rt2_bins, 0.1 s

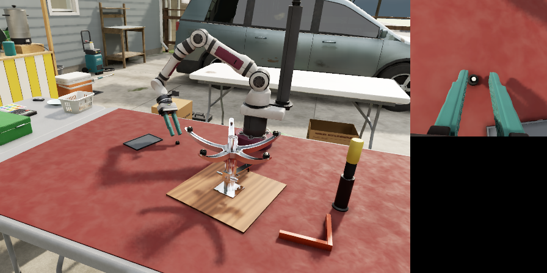R 151 -316 52, 38 54 -75, 89 -44 13, 29. Camera 1217 218 557, -86 -32 -40, -36 93 3

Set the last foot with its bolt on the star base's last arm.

0 129 128 128 119 132 138 162
